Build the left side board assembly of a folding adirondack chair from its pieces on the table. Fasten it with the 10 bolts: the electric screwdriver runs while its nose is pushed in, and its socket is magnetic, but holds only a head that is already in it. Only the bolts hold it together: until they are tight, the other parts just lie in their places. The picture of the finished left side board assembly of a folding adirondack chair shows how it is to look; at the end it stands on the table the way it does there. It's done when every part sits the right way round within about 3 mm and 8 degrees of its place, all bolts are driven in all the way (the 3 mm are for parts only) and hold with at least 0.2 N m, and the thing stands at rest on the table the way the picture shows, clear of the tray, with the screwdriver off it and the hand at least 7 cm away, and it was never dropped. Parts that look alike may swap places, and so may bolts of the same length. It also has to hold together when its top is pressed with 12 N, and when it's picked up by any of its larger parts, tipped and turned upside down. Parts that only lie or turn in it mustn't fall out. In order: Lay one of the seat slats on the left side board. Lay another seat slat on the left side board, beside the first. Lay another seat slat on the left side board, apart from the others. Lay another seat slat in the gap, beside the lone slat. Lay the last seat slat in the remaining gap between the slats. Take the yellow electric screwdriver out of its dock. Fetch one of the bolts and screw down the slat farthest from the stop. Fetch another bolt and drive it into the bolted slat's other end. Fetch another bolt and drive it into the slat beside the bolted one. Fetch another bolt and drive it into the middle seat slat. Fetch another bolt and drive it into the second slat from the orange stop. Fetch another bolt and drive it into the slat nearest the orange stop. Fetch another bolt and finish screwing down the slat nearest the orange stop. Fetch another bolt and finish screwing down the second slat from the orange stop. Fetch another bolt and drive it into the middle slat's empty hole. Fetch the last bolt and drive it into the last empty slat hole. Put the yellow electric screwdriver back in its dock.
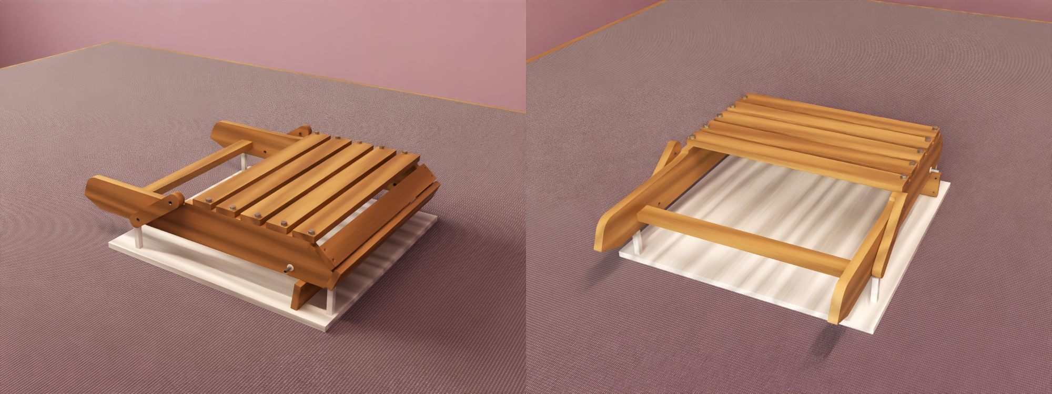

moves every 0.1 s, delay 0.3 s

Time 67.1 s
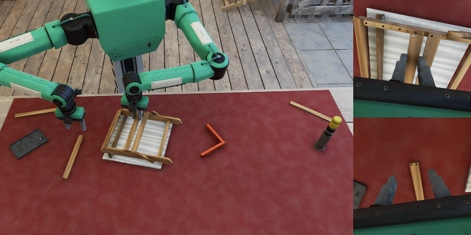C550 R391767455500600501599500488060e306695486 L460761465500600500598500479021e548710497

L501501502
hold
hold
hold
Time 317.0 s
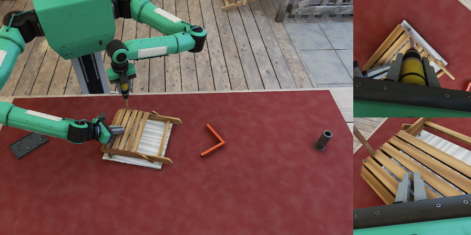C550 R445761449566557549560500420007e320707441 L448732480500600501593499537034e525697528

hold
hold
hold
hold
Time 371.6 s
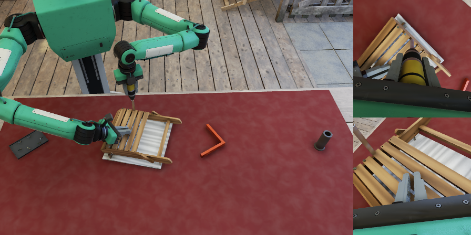C550 R451761448565557549560501420008e329701439 L455733479500600500593500538034e528698533

hold
hold
Le496523497
hold
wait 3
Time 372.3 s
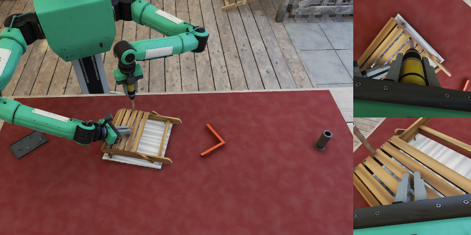C550 R451761448565557549560501420008e329701439 L455733479500600500593500537034e528701532

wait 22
L500502501
L500499501e501493501
L500497501e502487501
L500496501e502487501
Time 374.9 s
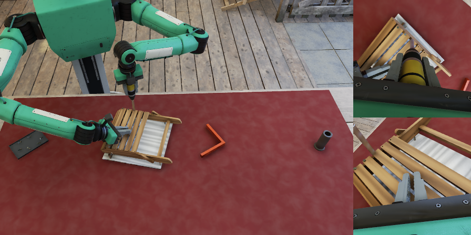C550 R451761448565557549560501420008e329701439 L455733479500600500593500537034e527703532

L500493501e501488500
L500490500e500486499
L499488501e500485499
L499487501e501484500
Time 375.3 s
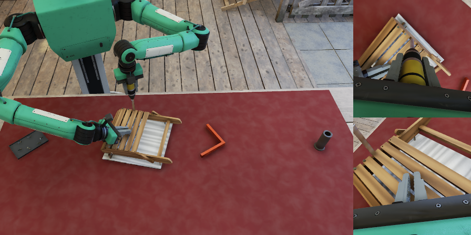C550 R451761448565557549560501420008e329701439 L455731479499600500593501537034e528698532

R499499502 L499488501e500485501
R498496501 L499489501
R493489500499500501500 L499492501e500492500
R487483499498500502500
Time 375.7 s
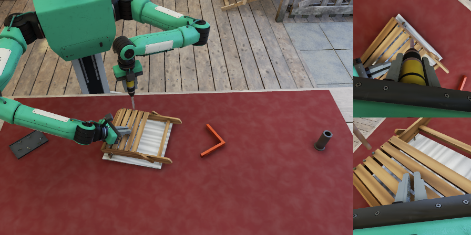C550 R451761448565557549560501420008e329700439 L455727479500600501593500537034e528692532

R476482499498501504500
R466483498497501507500
R457483496496501509500
R452485495495501510507 L500498501
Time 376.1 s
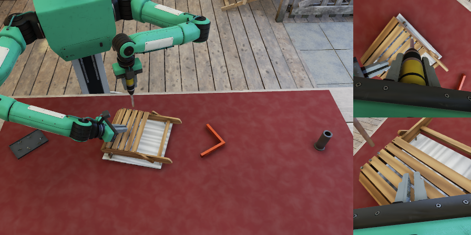C550 R447756448564560548560501420008e326696439 L455725479500600501593500537034e528687532

R449487495495502510500e466470510
R447489496495502510500
R447492496495501510500
R448494495494501511500e470479514
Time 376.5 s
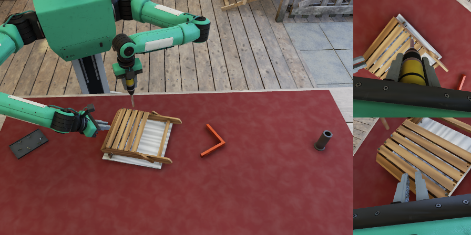C550 R428749445557571542557503418015e312684441 L455725479500600501593500537034e528688533

R449497495494502511500
R449498496494502511500e471484516
R447502496495502511500
R447506496495502510500e467505516
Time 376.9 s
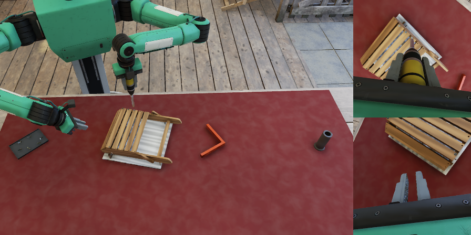C550 R405746443546582534554505416015e296673447 L455725479500600501593500537034e528688533

R447510496494502510500e466514516
R448512496494502511500e468516517
R448514495494502511500
R449515495494502510500e471517519
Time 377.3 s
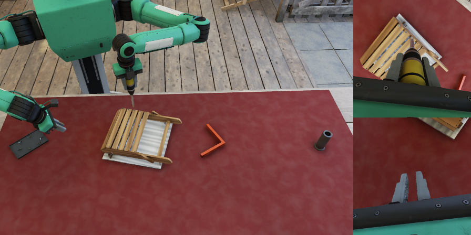C550 R382748441535590526550505414015e281670455 L455725479500600501593500537034e528688533

R449516495494502510500
R449520496494502510500e475518520
R451521497494502509500
R453522497494502509500
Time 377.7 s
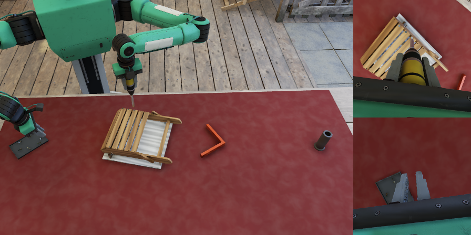C550 R360754438522596516547505412015e266677464 L455725478500600501593500537034e528688533

R455522496494502509500
R459523496494502508500
R467522497495502506500e489514514
R476520499497501505500 Le500498500
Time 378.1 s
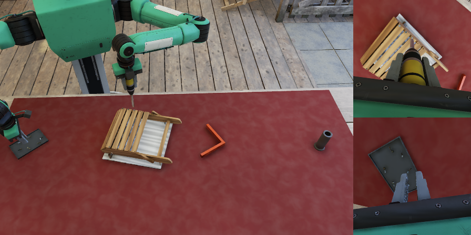C550 R338764436509599507543503410015e255684474 L455725479500600501593500537034e528688533

R486515500498501503500e498506502
R495509500
R498505501
R500500501
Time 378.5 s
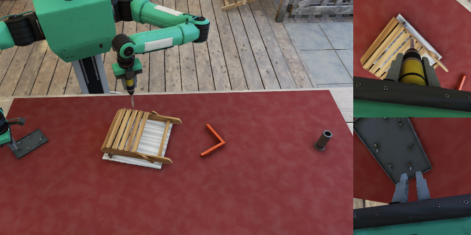C550 R325774435501600501541501409015e250689481 L455725478500600501593500537034e528688533

hold
hold
hold
hold
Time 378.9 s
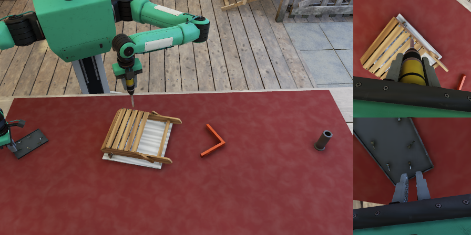C550 R324776435500600500541500409015e249691482 L455725478500600501593500537034e528688533

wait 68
R501500501500500500494
R502502502
R503505503
R503508503
R502509503
R501509503
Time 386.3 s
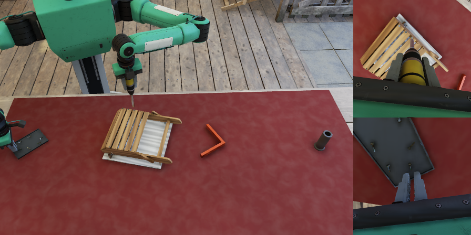C550 R324777435500600501540500409008e249691481 L455725479500600501593500537034e528688533

R501507502
R500504501
R500501501
hold
